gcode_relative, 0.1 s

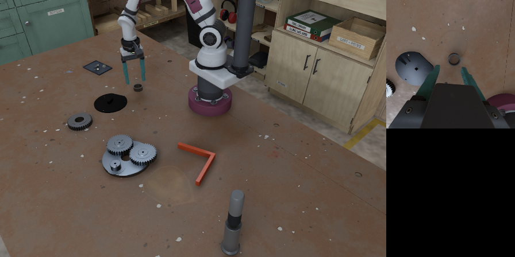R 170 -260 59, 1 0 -100, -95 31 0, 54. Camera 737 746 758, -50 -57 -65, -75 66 0

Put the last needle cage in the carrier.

G91 G1 X-4.3 Y-3.2 Z-2.3 A0.1 B-0.1 C-3.0 S54.3
